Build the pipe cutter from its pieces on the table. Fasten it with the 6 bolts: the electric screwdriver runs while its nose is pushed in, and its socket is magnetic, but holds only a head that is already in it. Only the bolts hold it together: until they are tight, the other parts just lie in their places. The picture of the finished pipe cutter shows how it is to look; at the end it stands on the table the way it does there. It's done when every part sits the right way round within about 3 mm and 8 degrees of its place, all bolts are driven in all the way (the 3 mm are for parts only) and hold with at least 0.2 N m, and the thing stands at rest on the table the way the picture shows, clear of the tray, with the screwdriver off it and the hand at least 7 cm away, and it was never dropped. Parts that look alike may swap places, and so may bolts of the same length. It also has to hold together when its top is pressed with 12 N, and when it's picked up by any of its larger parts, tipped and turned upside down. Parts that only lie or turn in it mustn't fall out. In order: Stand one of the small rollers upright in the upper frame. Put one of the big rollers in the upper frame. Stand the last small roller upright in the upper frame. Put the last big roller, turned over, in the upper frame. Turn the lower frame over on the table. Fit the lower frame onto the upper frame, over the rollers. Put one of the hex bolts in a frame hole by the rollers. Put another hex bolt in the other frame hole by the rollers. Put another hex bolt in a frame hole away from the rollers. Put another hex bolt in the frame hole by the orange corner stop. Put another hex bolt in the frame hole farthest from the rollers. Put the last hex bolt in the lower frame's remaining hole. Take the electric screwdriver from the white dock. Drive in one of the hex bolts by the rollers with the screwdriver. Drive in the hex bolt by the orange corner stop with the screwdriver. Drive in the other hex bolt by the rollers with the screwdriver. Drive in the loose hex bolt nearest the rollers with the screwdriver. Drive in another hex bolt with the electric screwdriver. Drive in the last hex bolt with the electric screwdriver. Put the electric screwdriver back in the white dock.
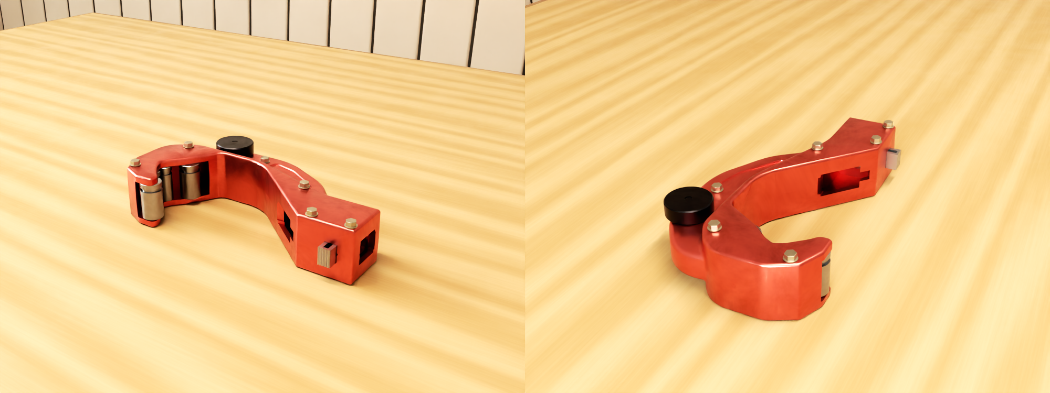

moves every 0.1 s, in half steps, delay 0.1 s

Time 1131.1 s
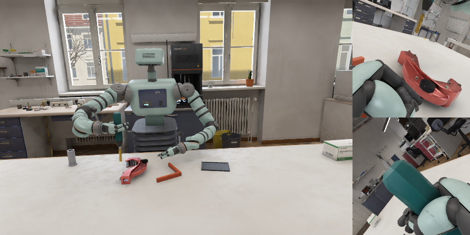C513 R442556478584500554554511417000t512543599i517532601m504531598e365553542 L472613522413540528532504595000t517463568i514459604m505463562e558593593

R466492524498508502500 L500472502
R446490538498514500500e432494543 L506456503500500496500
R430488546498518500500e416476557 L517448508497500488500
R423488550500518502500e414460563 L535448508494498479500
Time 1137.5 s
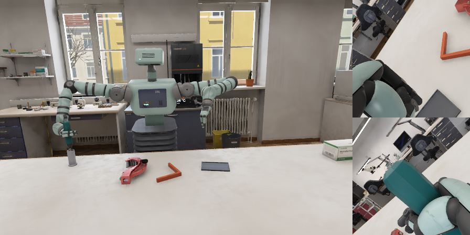C513 R356577527598498479479510403000t512543599i517532601m504531598e325519599 L535575529500600500530500595000t517463568i514459604m505463562e592521605

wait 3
R502496502
R504500502
R504504502
R502506502498498502500
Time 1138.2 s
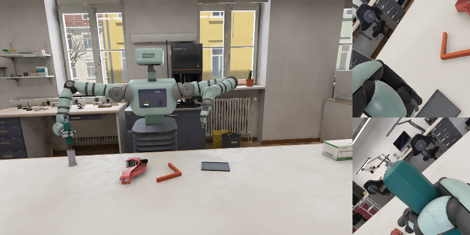C513 R357578527598498479479510403000t512543599i517532601m504531598e325519599 L535575529500600500530500595000t517463568i514459604m505463562e592521605

R502506502
R502506502
R502506502
R502506502
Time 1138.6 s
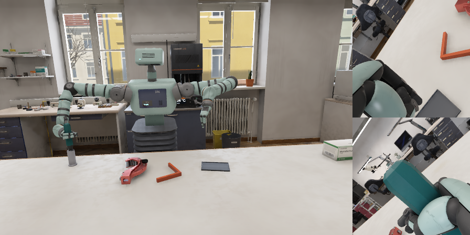C513 R357581527598498480480509402000t512543599i517532601m504531598e324522600 L535575529500600500530500595000t517463568i514459604m505463562e592521605

R502506502
R502506504
R500504504
R500502502
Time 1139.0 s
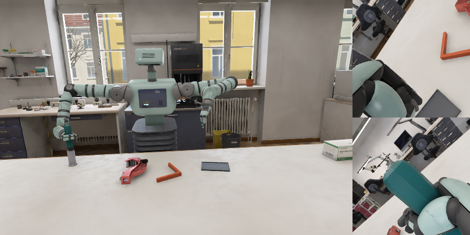C513 R357583527598498480480509402000t512543599i517532601m504531598e324524600 L535575529500600500530500595000t517463568i514459604m505463562e592521605

hold
hold
hold
hold
hold
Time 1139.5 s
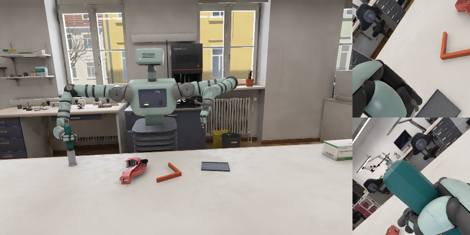C513 R357583527598499480480509403000t512543599i517532601m504531598e324525600 L535575529500600500530500595000t517463568i514459604m505463562e592521605

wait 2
R500498502500500498500t503511495i499491494
Rt501503499i500498499m500501500
Rt500499500i500501500
Rt500498500i500502500m500502500
Rt501498500i501503500m501504501
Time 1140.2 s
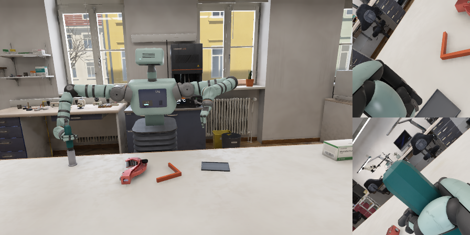C513 R357583527598498480480509403000t511542599i516532601m503531597e324525600 L536575530500600500530500595000t517463568i514459604m505463562e592521605

Rt501497501i501504501m501505502
R502498502t501488504i501516504m503513505
Rt501474506i502527505m503521507
Rt502461506i502535505m502525508
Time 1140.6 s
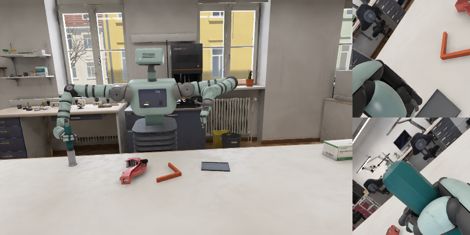C513 R357583527598499479480509403000t512543598i517533599m504533596e324525600 L536575529500600500530500595000t517463568i514459604m505463562e592521605

Rt503446504i501549504m502533510
Rt502433501m500536511
Rt500441498i499526502m500528507
Rt500491499i499502502m498515501
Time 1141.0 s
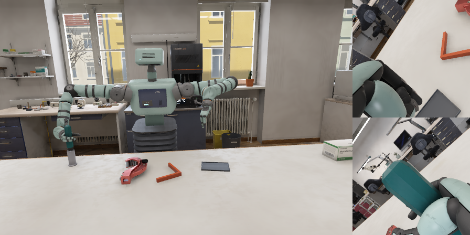C513 R357584527598498480480509403051t514504605i518574604m506561605e324525600 L535575529500600500530500595000t517463568i514459604m505463562e592521605

Rt499515503
Ri500496501
Rt499512502
hold
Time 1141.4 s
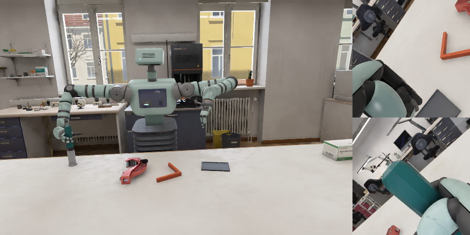C513 R357583527598498480480509403065t513498604i517577605m504575606e324525600 L535575529500600500530500595000t517463568i514459604m505463562e592521605

hold
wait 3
R500498502
R498498502
hold
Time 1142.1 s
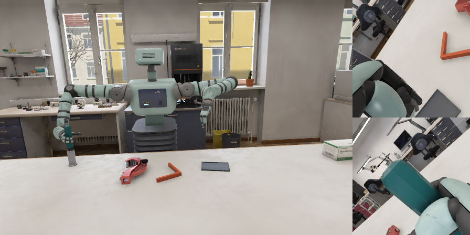C513 R357584527598498480480509403060t512503605i518576605m504575606e324525600 L535575529500600500530500595000t517463568i514459604m505463562e592521605

R498496502
R494496503
R484498504
R457500511
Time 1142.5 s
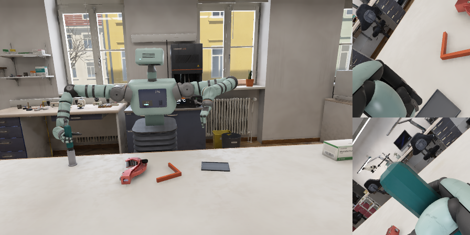C513 R355584527598498480480509403060t512503605i518576605m504575606e324525600 L536575529500600500530500595000t517463568i514459604m505463562e592521605

R433500517
R426500520
R428500520
R433500517
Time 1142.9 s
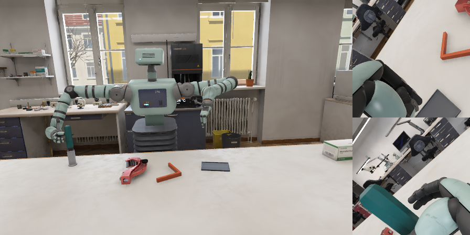C513 R341584530598498480480509402060t513503605i518576605m504575606e323527600 L535575529500600500530500595000t517463568i514459604m505463562e592521605

R441500514
R457498511
R473498507
R488498505
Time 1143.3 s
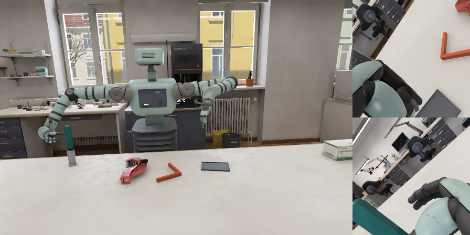C513 R329585532598498480480510402060t513503605i518576605m504575606e323532601 L535575529500600500530500595000t517463568i514459604m505463562e592521605

hold
hold
hold
R500496502
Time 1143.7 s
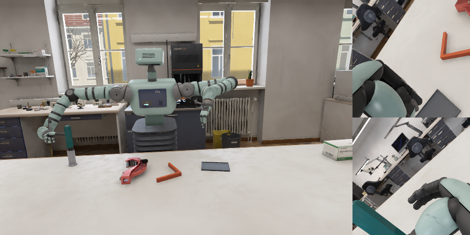C513 R328585533598498480480510403060t513503605i518576605m504575606e323533601 L535575529500600500530500595000t517463568i514459604m505463562e592521605

hold
hold
hold
hold
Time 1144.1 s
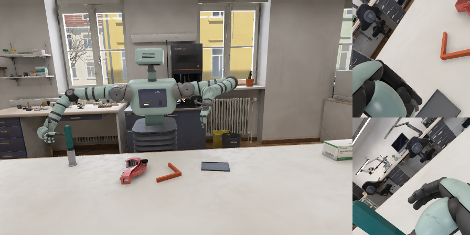C513 R328585533598498480480510403060t513503605i518576605m504575606e323533601 L535575529500600500530500595000t517463568i514459604m505463562e592521605

done
